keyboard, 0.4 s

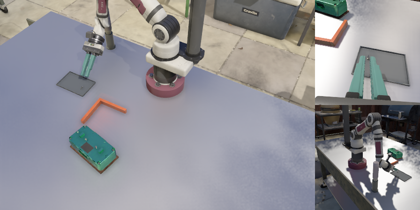R -324 883 910, -30 55 -78, -93 0 36, 10. Camera 936, -1 77 64, 100 1 0

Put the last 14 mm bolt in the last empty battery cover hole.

> f6 k1
